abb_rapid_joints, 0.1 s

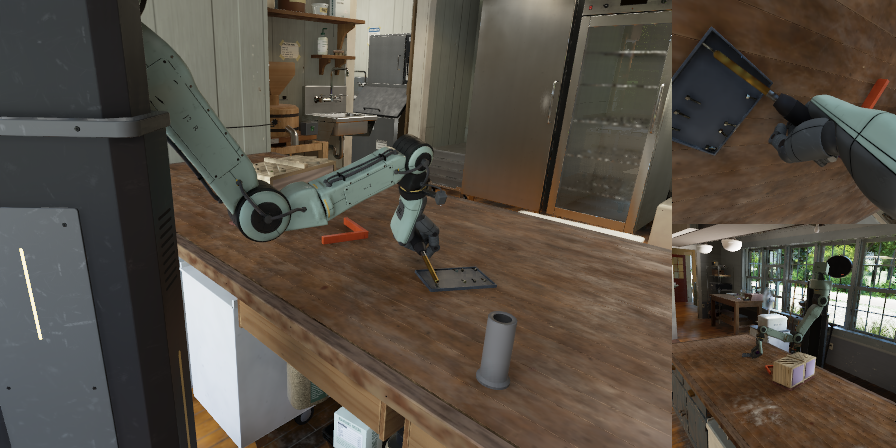R joints 66 27 84 15 -92 -162, 383 -587 32, 35 -72 -59, 13 67 -73, 0, tips 44 76 123, 27 49 78, 7 48 78, -13 45 71. Torso joints 569. Base. Camera -622 -312 425, 95 -3 -32, -3 -100 2
MoveAbsJ [66.0,26.7,84.4,15.1,-92.3,-161.7], vmax, fine, tool0;
g_MoveTo 0.0;
Set_thumb [44.2,76.0,123.3];
Set_index [27.1,48.9,78.0];
Set_middle [7.1,48.2,77.7];
Set_ring [-13.3,45.2,70.7];
Set_torso [569.2];
Set_base [0.0,0.0,0.0];

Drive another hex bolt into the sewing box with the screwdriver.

MoveAbsJ [66.2,26.9,84.0,15.1,-92.7,-161.8], vmax, fine, tool0;
Set_thumb [43.1,78.2,122.0];
Set_index [27.8,55.0,69.1];
Set_middle [7.6,56.0,71.5];
Set_ring [-13.5,52.3,65.0];
